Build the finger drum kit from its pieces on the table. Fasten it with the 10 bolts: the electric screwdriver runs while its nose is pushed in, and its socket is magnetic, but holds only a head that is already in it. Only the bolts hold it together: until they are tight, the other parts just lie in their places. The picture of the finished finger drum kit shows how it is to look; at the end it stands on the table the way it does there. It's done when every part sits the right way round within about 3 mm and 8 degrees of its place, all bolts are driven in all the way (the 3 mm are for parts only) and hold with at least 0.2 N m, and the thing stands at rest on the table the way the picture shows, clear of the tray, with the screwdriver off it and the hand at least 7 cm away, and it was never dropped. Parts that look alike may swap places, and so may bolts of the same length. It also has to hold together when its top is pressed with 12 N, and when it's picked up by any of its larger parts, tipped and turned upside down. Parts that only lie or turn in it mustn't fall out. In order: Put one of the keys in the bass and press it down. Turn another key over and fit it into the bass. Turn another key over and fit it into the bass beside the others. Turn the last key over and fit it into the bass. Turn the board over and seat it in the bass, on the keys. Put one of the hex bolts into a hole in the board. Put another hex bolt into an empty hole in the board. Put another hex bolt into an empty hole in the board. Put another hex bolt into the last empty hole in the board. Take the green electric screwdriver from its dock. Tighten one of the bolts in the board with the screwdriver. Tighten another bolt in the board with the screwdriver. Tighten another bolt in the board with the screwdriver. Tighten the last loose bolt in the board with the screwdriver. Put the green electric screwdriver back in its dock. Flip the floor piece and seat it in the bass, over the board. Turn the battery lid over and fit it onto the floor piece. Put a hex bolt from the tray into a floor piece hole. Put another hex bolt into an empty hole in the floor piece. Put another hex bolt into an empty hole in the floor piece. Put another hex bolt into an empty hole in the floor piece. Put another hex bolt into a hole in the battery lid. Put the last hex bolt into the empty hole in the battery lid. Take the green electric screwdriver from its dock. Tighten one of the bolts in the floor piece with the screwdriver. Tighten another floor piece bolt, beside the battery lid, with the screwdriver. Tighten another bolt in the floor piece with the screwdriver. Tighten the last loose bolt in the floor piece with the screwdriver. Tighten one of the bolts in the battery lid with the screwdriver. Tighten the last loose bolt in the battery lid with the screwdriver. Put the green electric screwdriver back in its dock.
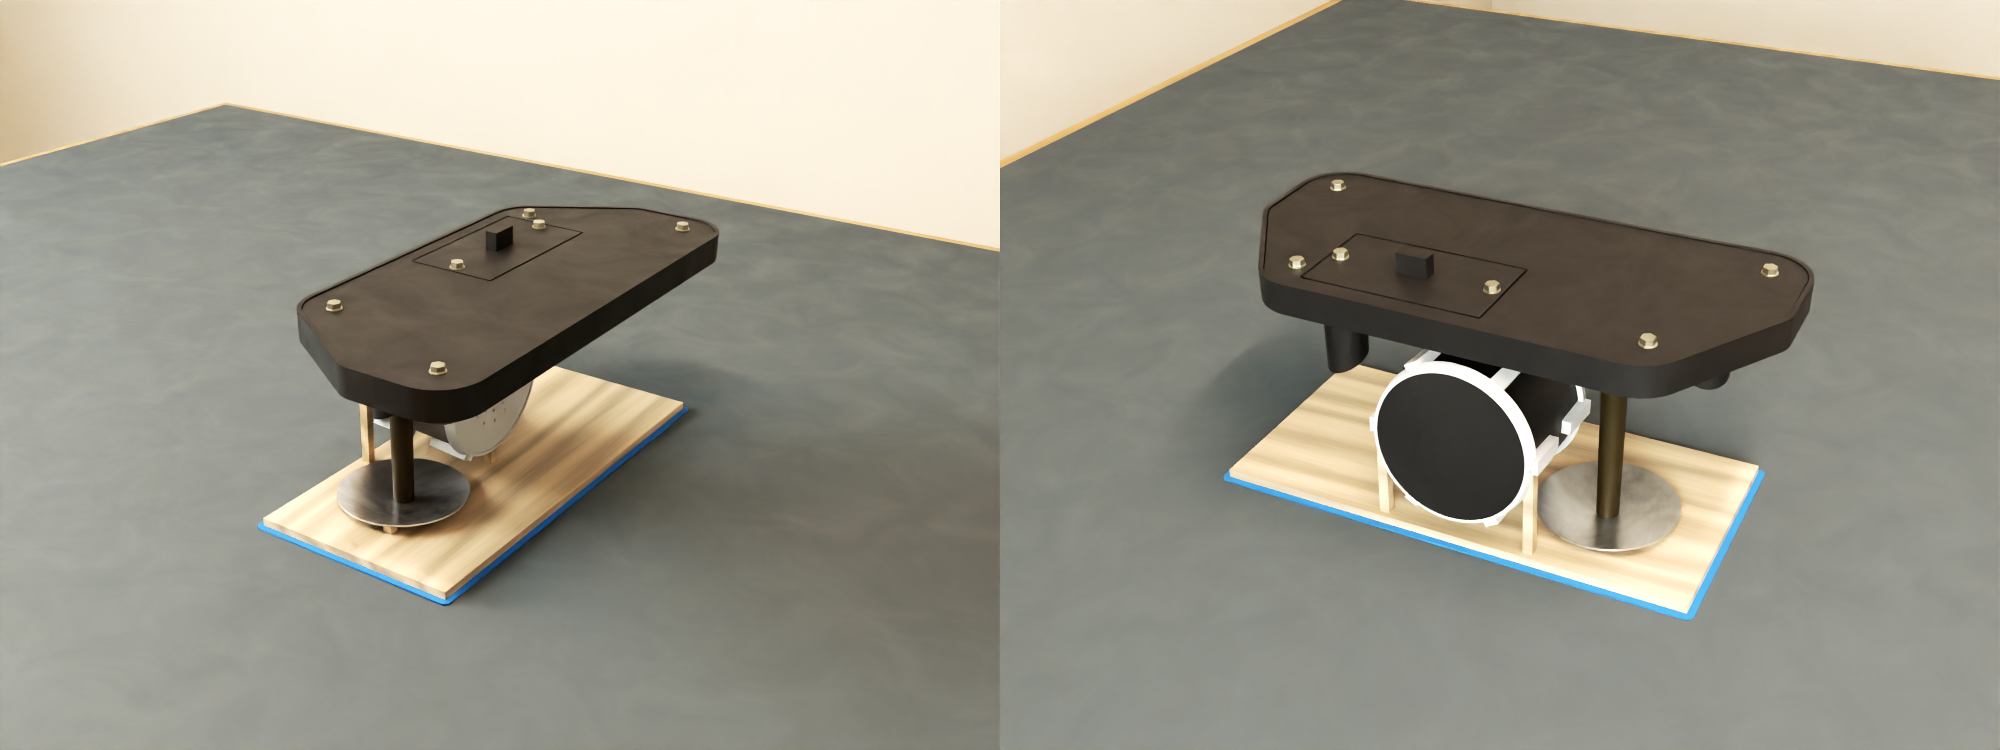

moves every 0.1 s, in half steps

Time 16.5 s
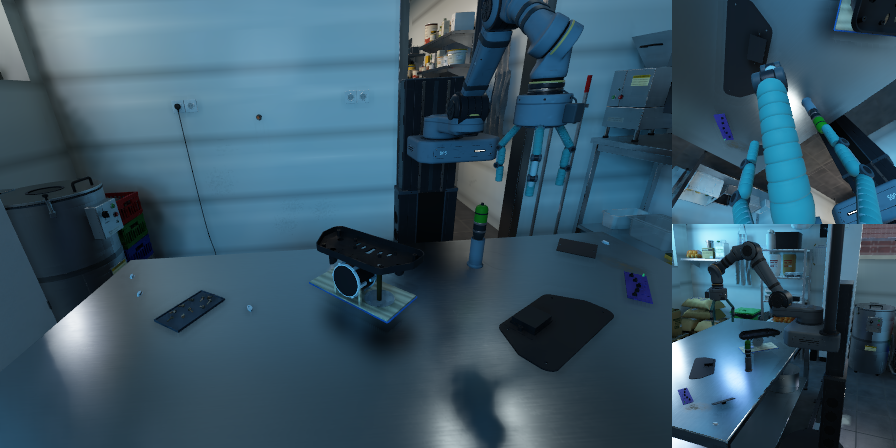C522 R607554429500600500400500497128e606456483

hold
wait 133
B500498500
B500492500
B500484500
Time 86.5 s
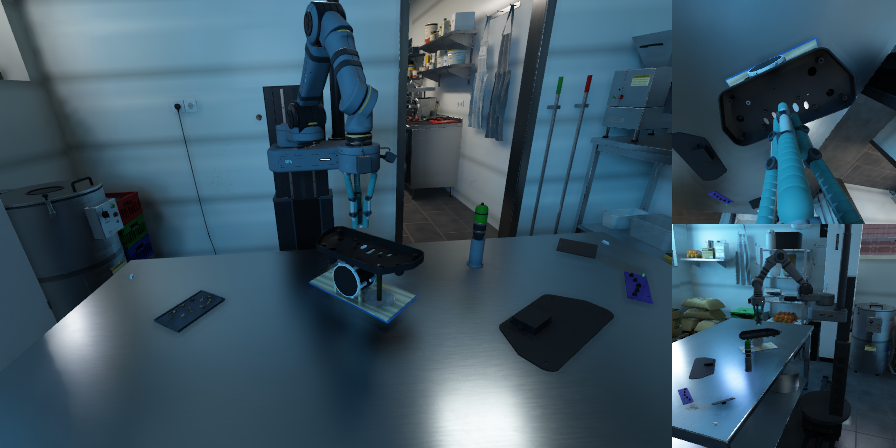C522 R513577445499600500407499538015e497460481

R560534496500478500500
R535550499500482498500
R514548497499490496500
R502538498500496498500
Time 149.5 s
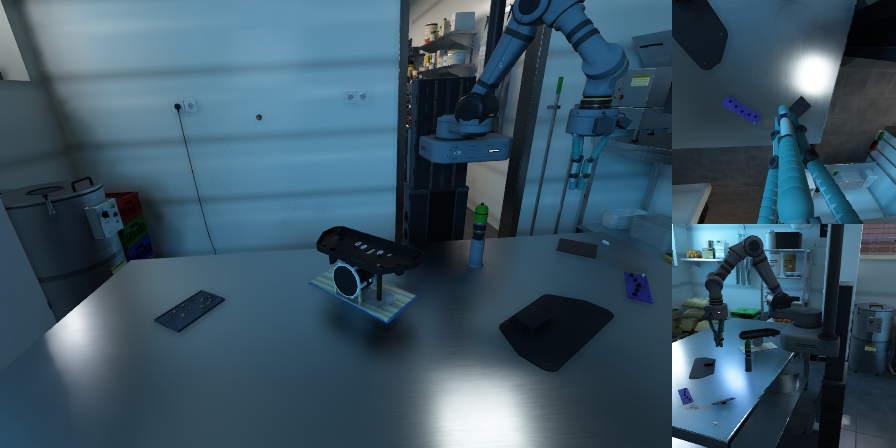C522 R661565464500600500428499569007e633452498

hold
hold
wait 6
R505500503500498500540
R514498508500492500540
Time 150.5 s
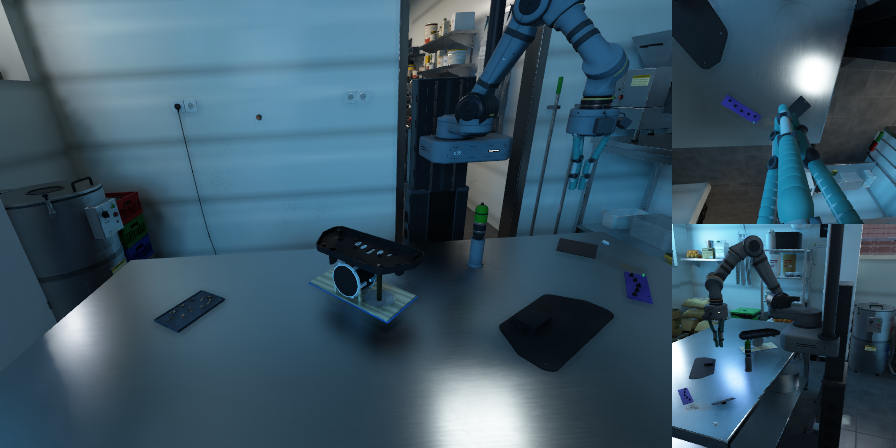C522 R662565465500600501427499568014e633452498

R528506517500482500540
R546524526500464500500
R559540531500446500500
R568550534500432500500
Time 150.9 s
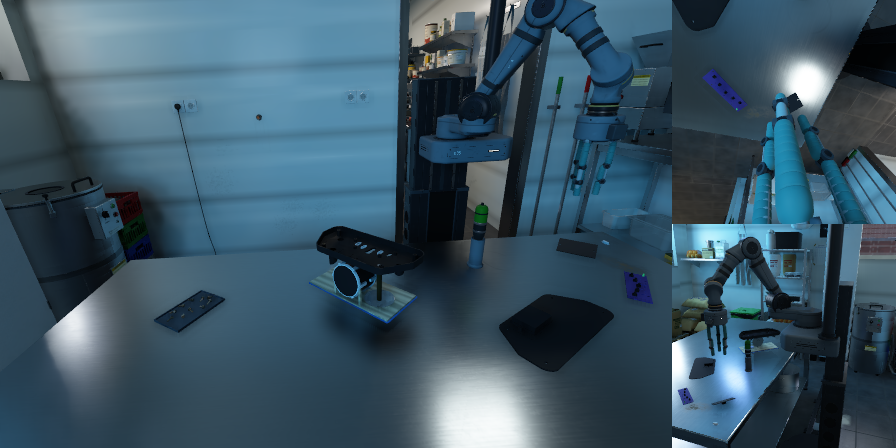C522 R672571471499600500409499542050e641454498

R570554537500422500500
R571556539500416498500
R569554540500414498500
R568554538500412498500
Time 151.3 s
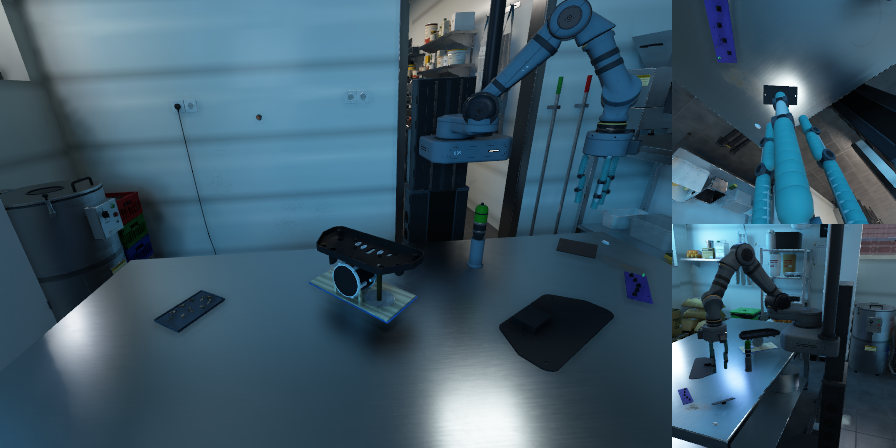C522 R688583479499600500402499478050e656461498

R568554538502410498500
R568554536502410498500
R566556536500412498500
R568558536500412498500
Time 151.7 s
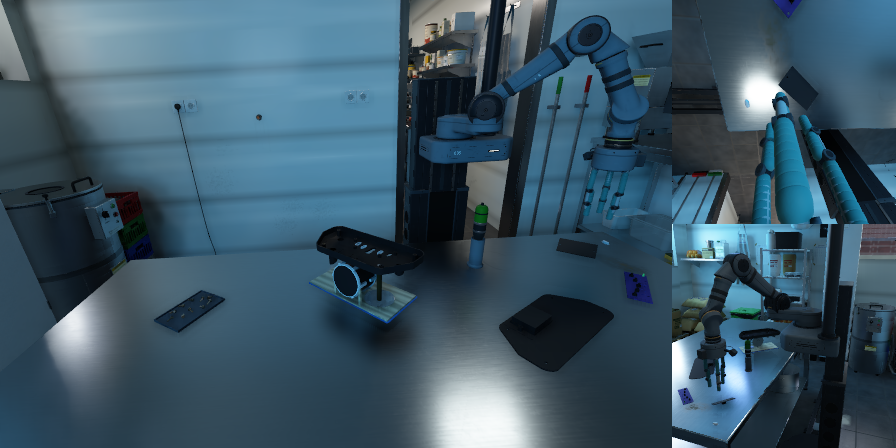C522 R702596487499600500438499422050e672471500

R568558538500416498500
R566556536500424498500
R559552531500434498500
R550550527500446498500
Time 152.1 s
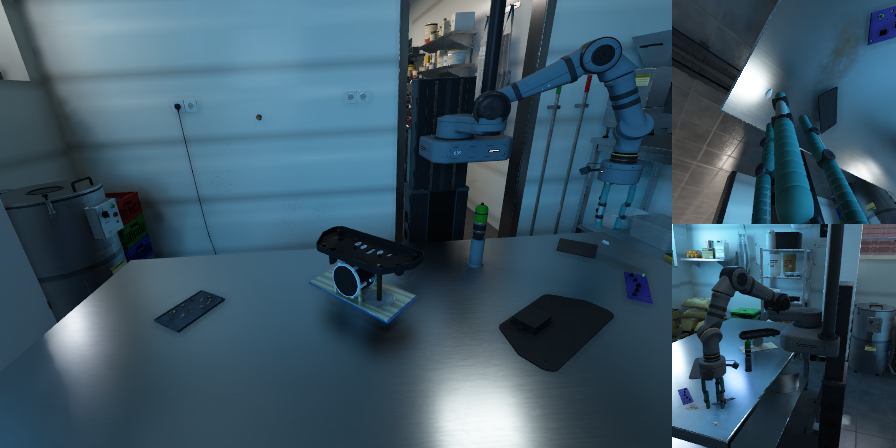C522 R716608495499600500489500401050e685484505

R539544521500460498500
R525538512500478498500
R511530504500492498500
R502516502
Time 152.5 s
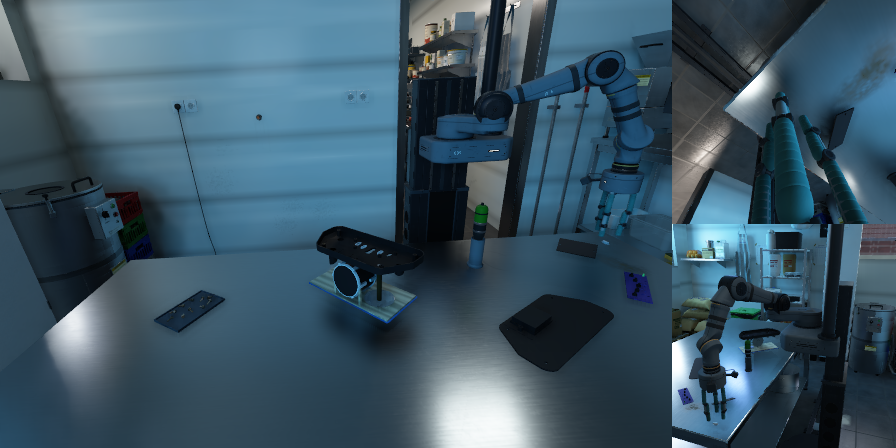C522 R721616497499600500504500400050e691492507

hold
hold
hold
hold
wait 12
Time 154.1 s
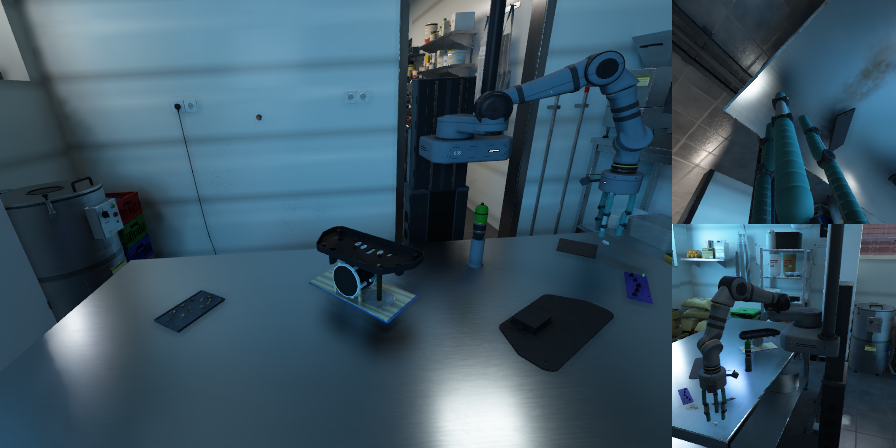C522 R721616497500600500503500400050e691492507

R500502500500498500472
R503512504500492500500
R505524505500486500500
R505528505500484500500
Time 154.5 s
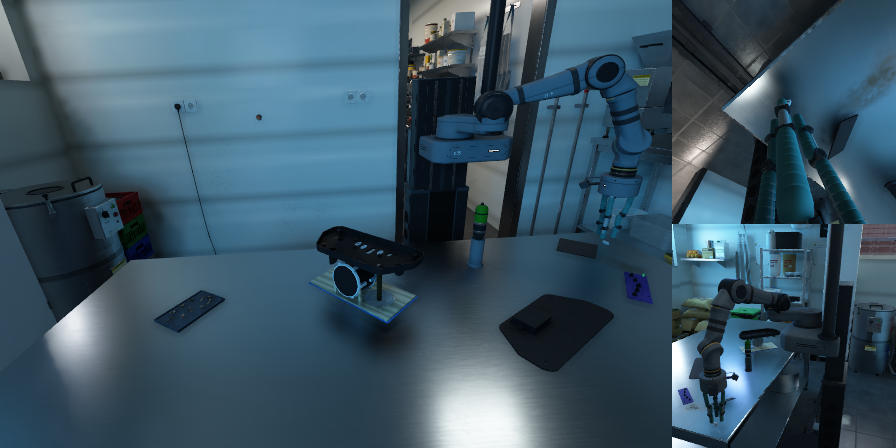C522 R721619498500600500511500401024e692494507

R503524504500486500500
R500514502
hold
hold
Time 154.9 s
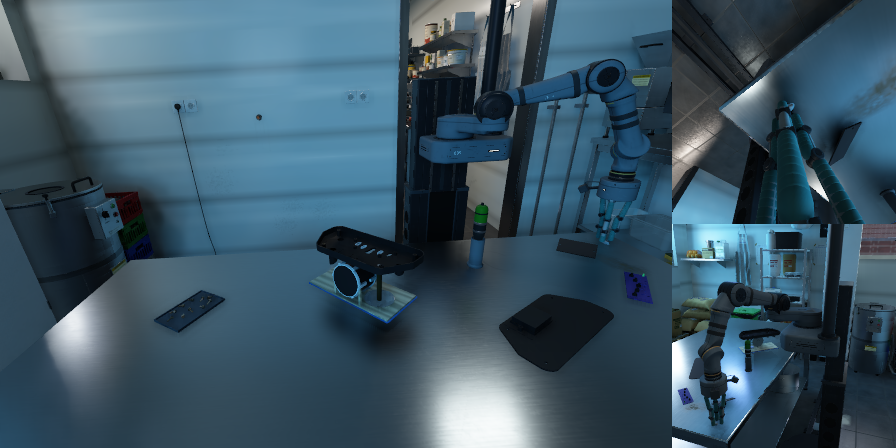C522 R722622498500600500515500401022e693497507

hold
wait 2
R502504498502498500500
R502508498
R500510500
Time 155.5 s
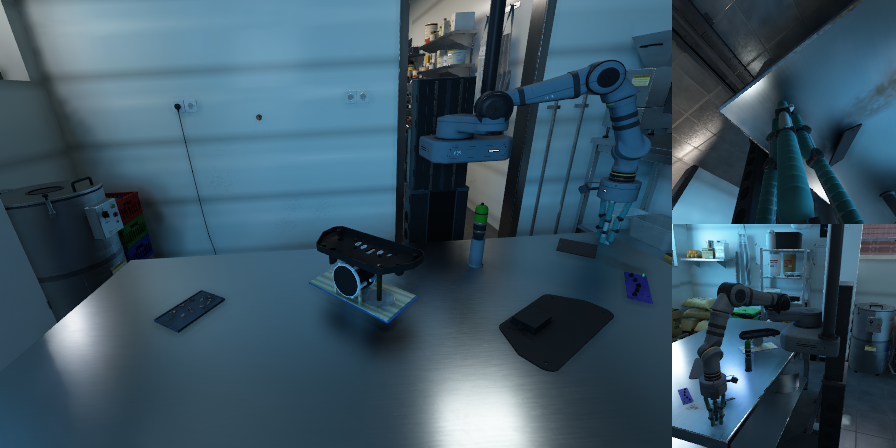C522 R722623498500600500516500401022e693498506

R500508502
R500508502
R500508500
R500500500
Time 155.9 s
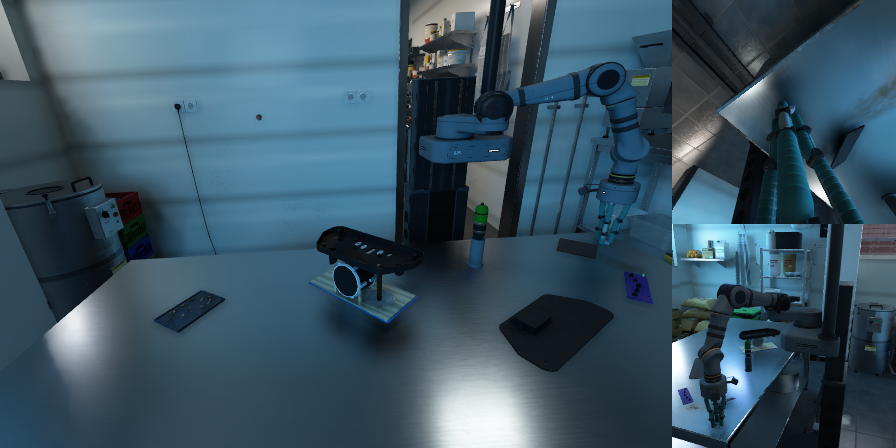C522 R722624498500600500516500401022e694499507

hold
hold
hold
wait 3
R500500500500500500494
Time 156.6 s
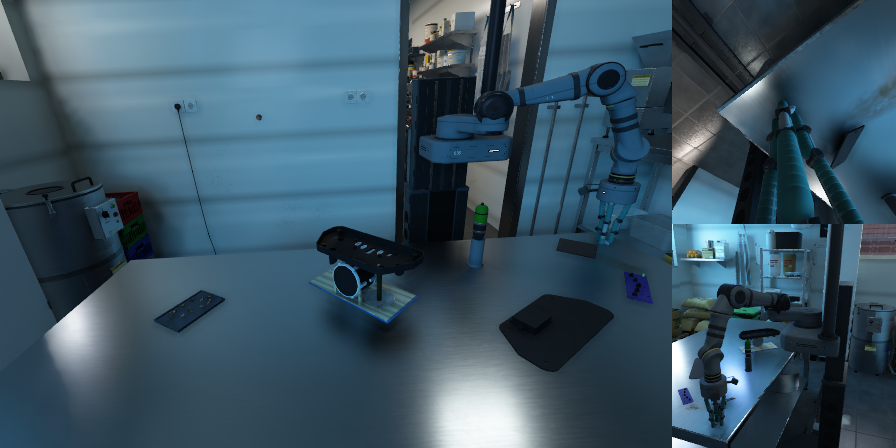C522 R722624498500600500516500401022e694499507

R500498498
hold
R500498500
R500500500500500500493
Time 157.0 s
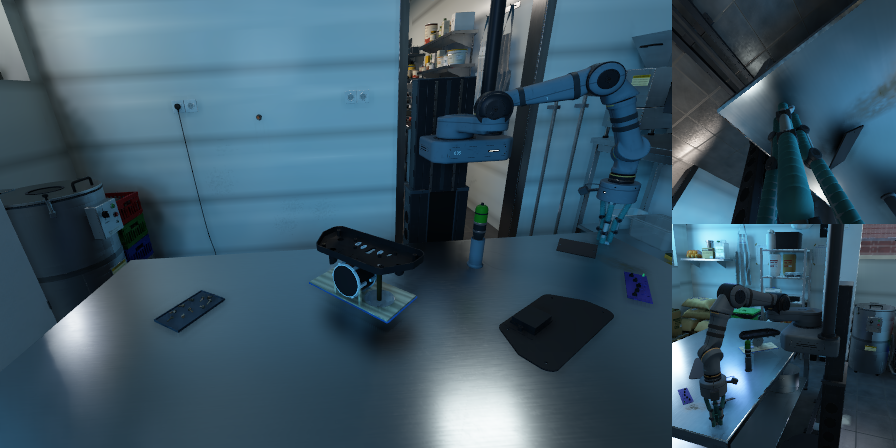C522 R722624498500600500516500401014e694499506

R500498500
hold
hold
hold
